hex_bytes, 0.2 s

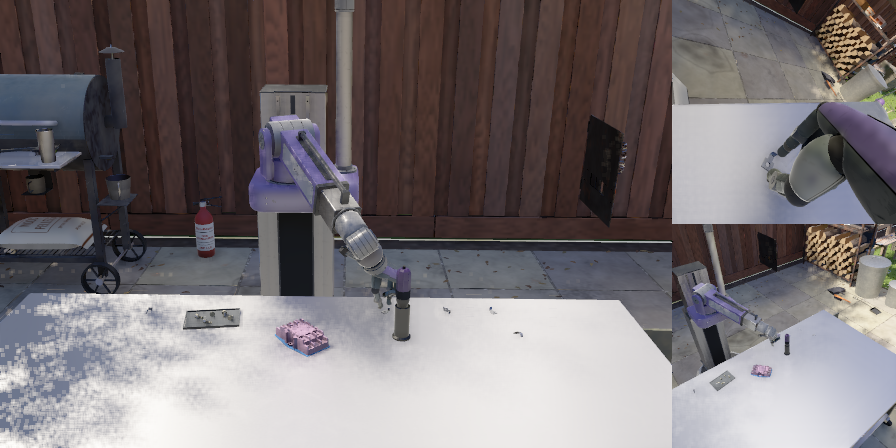R 135 843 1647, -4 100 -3, 77 5 64, 4, tips 15 31 122, 16 64 123, 6 36 87, -8 31 78, -18 32 70. Base. Camera 877, 0 35 94, 100 0 0

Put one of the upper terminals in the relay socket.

810807845800800800F38800800800800800800800800800800800800800800800800800800
